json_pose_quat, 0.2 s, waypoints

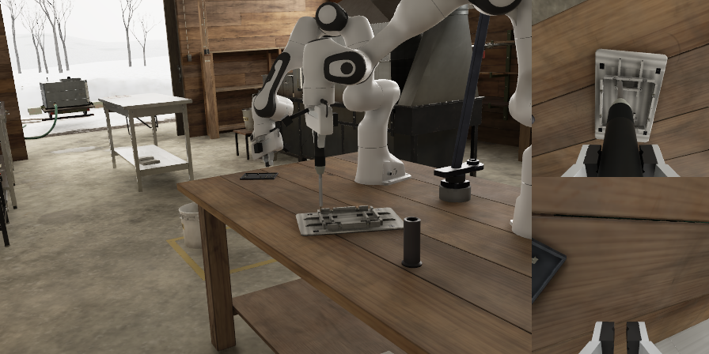R 392 -602 81, 13 39 -91, -10 92 38, 10. L 511 -27 260, 3 -1 -100, -34 -94 -1, 32. Camera 1280 1202 523, -42 -87 -24, -89 45 -6
{"right": {"position": [0.392, -0.602, 0.081], "rotation": [0.072, -0.036, 0.977, 0.196], "gripper": 0.010}, "left": {"position": [0.511, -0.027, 0.260], "rotation": [0.000, 0.985, -0.173, 0.017], "gripper": 0.032}}

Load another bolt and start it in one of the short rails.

{"right": {"position": [0.390, -0.651, 0.076], "rotation": [0.062, -0.177, 0.975, 0.119]}, "left": {"position": [0.517, -0.015, 0.244], "rotation": [-0.002, 0.985, -0.173, 0.017], "gripper": 0.000}}
